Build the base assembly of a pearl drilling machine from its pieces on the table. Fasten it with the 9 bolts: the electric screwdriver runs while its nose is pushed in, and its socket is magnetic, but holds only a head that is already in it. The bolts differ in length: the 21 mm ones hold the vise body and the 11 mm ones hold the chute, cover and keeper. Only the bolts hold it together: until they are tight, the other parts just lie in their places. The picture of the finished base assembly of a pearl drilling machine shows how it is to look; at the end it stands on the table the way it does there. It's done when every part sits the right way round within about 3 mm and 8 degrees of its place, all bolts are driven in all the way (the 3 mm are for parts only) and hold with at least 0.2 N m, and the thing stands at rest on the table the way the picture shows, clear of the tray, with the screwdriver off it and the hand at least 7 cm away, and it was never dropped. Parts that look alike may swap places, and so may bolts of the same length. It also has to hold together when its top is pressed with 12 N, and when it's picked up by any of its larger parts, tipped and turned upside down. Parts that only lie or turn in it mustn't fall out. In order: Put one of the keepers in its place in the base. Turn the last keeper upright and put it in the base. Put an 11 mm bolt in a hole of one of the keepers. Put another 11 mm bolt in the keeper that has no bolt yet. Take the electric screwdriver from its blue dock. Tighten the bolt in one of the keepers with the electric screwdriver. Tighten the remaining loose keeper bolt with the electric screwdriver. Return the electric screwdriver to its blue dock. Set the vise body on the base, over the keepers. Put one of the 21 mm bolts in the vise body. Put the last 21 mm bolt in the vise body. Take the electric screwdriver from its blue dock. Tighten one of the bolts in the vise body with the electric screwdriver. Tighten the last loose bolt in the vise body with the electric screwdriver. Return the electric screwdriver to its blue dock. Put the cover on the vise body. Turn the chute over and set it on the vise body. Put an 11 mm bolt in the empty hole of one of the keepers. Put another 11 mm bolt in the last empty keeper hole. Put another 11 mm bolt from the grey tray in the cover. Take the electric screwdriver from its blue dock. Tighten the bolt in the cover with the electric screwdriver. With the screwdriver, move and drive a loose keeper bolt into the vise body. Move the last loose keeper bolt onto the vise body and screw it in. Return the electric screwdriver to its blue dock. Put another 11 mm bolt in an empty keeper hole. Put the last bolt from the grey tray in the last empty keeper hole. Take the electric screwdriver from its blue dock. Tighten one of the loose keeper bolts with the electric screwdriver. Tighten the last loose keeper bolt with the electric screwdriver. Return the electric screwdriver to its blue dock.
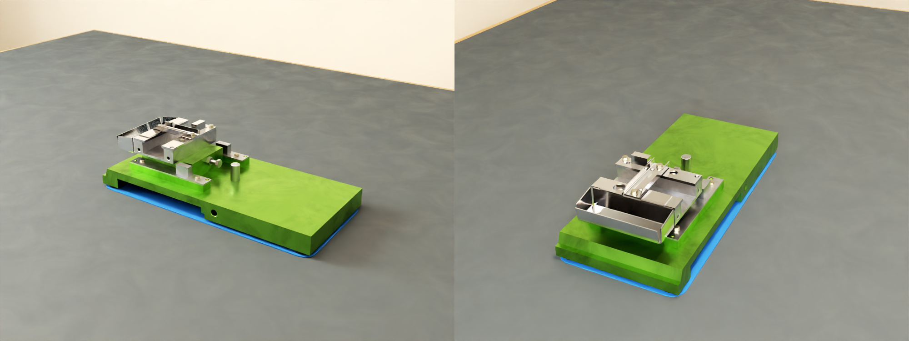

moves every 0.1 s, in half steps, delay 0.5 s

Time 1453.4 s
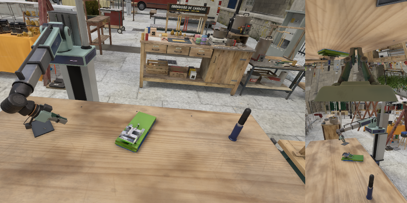C535 R392649406554576537445499584006e357602410

R643490518470496540500
R643494518470496540500
R643500516472496538500
R643504516472496536500
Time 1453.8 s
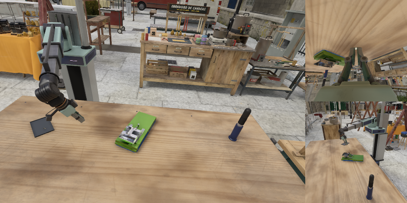C535 R415647409534591525443498582006e387593418

R643508518474498533500
R641506520476498531500
R635508520478498527500
R623512515483498523500
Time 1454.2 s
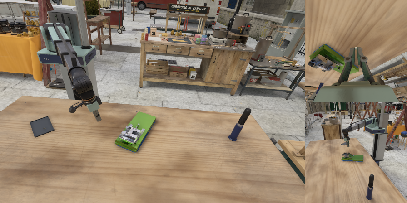C535 R438645412511599510442499581006e418587427

R605522512487498517500
R580532509491498512500
R554538505494498508500
R530536504
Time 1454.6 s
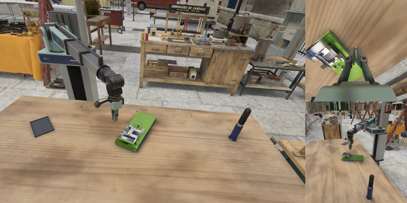C535 R461646414492600495441499580006e448588435

R512528501
R504518500
hold
hold
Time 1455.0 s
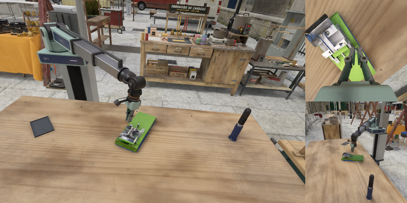C535 R479649417481597487440499580006e470592440

hold
hold
hold
hold
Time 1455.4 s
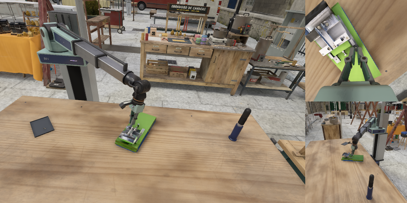C535 R482654417479597485439499580006e475596441

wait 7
R500502502
R500504502
R500506502
R500508502
R500508502
R500508502
R500506500
R500506500
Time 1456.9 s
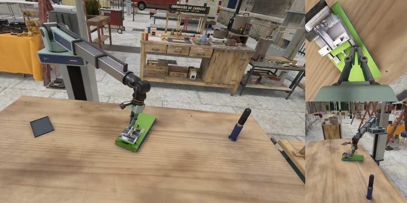C535 R482655417479597485439499580006e475597441

hold
hold
hold
hold
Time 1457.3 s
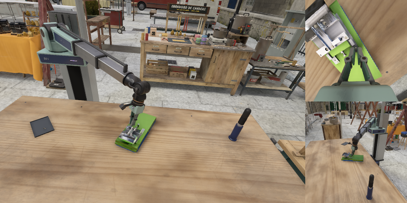C535 R482656417479597485439499580006e475598441

hold
hold
hold
hold
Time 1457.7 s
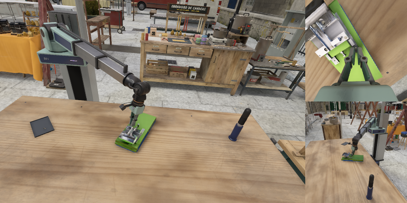C535 R482657417479597485439499580006e475599441

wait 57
R500502500
R500504500
R500506500
R500504500
hold
hold
hold
hold
hold
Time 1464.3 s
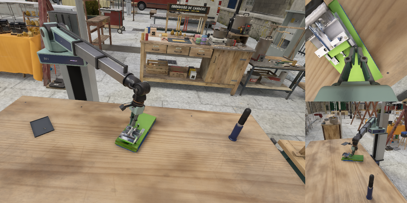C535 R482657417479597485439499580006e475599441

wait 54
R500500500500500500515
R500500500500500500505
hold
hold
hold
R500492500
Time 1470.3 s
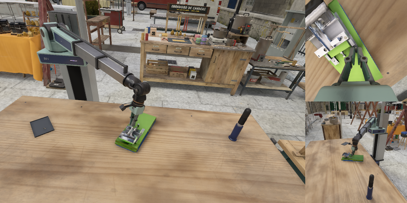C535 R482657417479597485439499580006e475599441

R498478500
R486464499502502498500
R466454498504504496500
R432462498507508490500
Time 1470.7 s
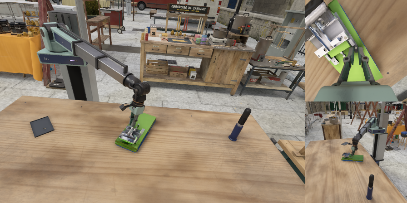C535 R482657417479597485439499580011e475599441

R398474496511510485500
R372490494515514479500
R358498494518516473500
R354506493520520469500
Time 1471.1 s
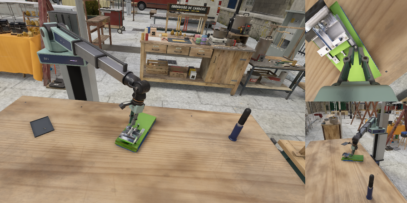C535 R481654417480597486440499580011e474597441

R352510495520522465500
R354512495520522463500
R354514495520524461500
R356514493520524459500
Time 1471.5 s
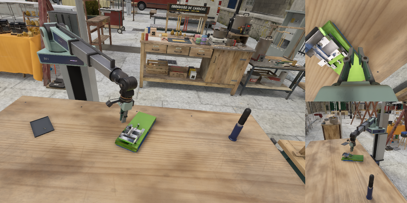C535 R466650417487599493444499583011e459592438

R356514493521526455500
R356512492519526453500
R356514492517526453500
R356516490515528453500
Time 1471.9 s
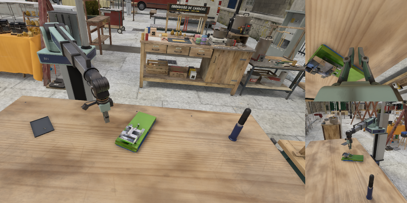C535 R442651416506600504454499589011e428592434

R354516487513528453500
R354516487511526453500
R354514487509526452500
R356516490507524454500
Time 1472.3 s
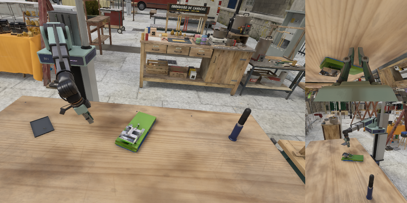C535 R419654415531594512467499594011e395596430

R356516490505524456500
R356516488504522460500
R356516488502522462500
R362516488502520466500
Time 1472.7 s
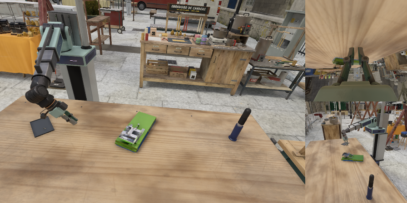C535 R396656413557582512481499598011e362603430

R372514490500516470500
R390510494499512476500
R408508495499510482500
R426506496501506488500
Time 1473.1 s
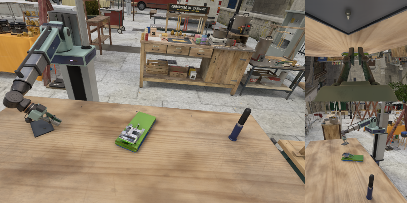C535 R373659411576565505494499600011e333613432

R444504497500504492500
R462502496
R480502499500502498500
hold
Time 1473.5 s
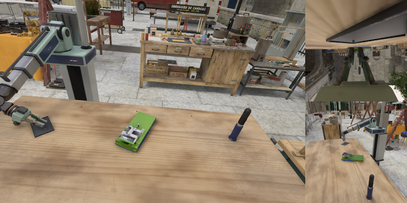C535 R353661410586552498503499600011e310622434

hold
hold
hold
hold
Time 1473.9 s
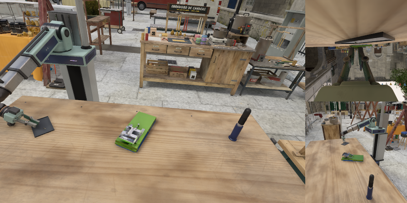C535 R345661409588547496505499600011e300625434

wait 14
R508500498
R520502499
R536504498
R548506499500502500500
R550512499
R546516499
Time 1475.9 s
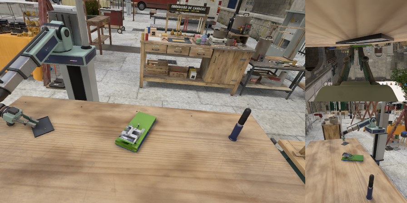C535 R344662409588547495506499600011e299625435

R530520500
R516520499
R506516498
hold
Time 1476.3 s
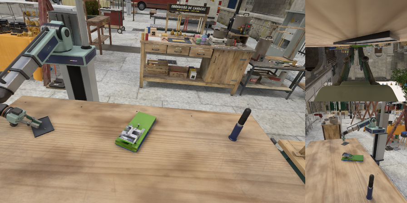C535 R349662409588547495506499600011e303626434

hold
R500502500500500500489
hold
hold
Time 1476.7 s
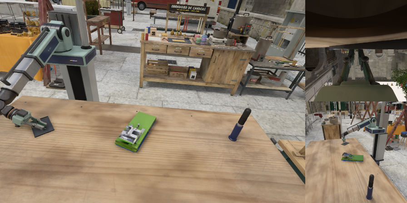C535 R354665409588547495507499600011e308628435

hold
hold
hold
hold
hold
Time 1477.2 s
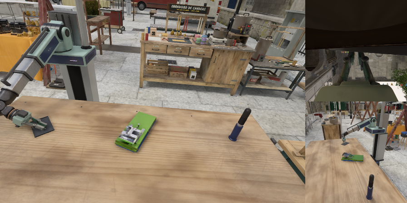C535 R354666409588547495507499600010e308629434

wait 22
R500494500
R500482500
R512466499500500504500
R530452500500498506500
R560444502501494512500
R590444501501490518500
R614446503501488522500
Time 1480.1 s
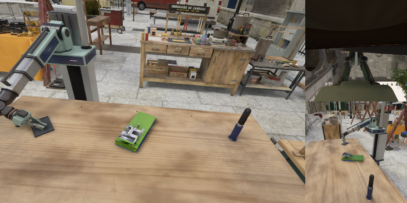C535 R354665409588547495507499600006e308629435

R626452501498486526500
R634456504498484530500
R638460502498482532500
R642464502498480536500
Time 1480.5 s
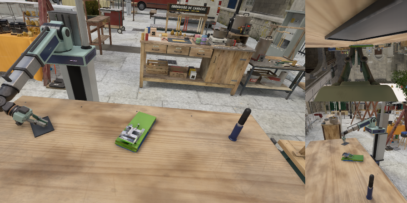C535 R360658409586551496505499600006e312622434

R642468502496480538500
R642472500496478540500
R642474500494478540500
R642478500492478540500
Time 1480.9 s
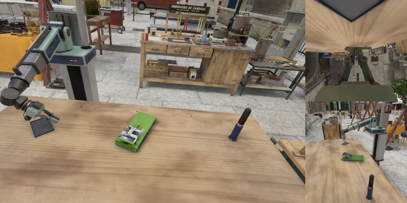C535 R380650409577563503497499600006e331610432

R644482501490476541500
R644484503490476541500
R646484503488476541500
R644486503486476541500
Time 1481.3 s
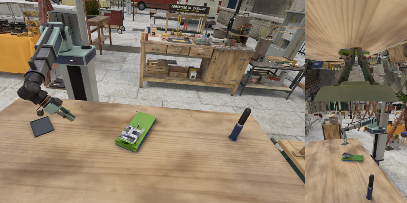C535 R402645409561578510485499599006e358598428

R642488502486476541500
R640492502484476541500
R640494502484478539500
R640496500482478537500
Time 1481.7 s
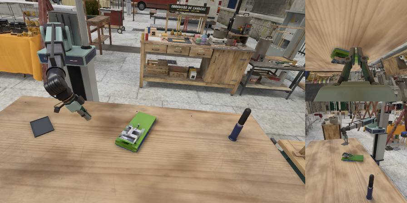C535 R425643409540591512473499596006e388590425

R642498500482478535500
R642502500482480533500
R642504500482480531500
R638510500482482527500
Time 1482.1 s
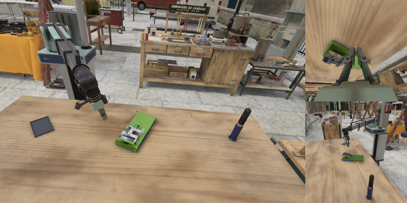C535 R448641409517598509461499592006e420584424

R634518498482482525500
R624530499485486521500
R612540501487488517500
R586548501489492513500
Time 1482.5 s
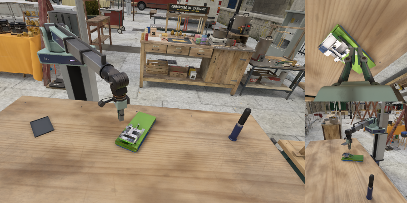C535 R470641409497600500450499587006e451583427

R558554501491494510500
R532552502
R514544501
R504528500
